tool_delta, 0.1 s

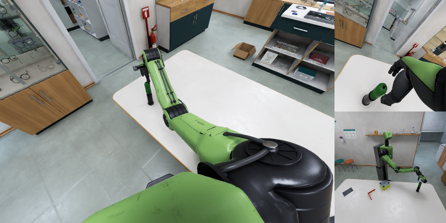R -129 501 585, -1 100 0, -42 -1 91, 66, tips 15 6 124, 24 87 126, 7 87 126, -10 40 66. Base. Head -22 56. Camera 1505, 0 83 56, 100 0 0

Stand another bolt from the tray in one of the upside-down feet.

R500500500500500500499t500494500i497508500m498480490r500500500 B500500500 E500499
